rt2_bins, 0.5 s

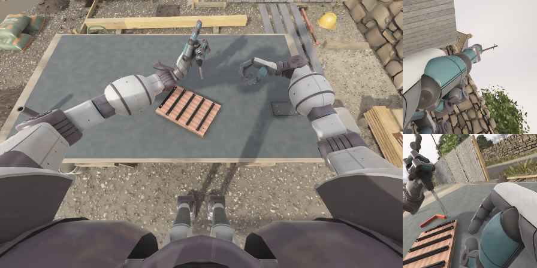R 677 -211 133, -43 75 -50, 77 59 23, 0, tips 24 44 133, 27 73 135, 8 55 93. L 653 -45 331, -30 -86 42, -95 26 -15, 0, tips 85 -117 98, 32 -46 83, 7 -42 72. Base. Head 0 68. Camera 129 0 726, 38 0 -93, 0 -100 0

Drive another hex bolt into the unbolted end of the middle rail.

0 109 73 121 102 92 188 255 128 128 128 128 128 128 128 128 128 122 136 107 141 132 132 255 128 128 128 128 128 128 128 128 128 128 128 128 128 128
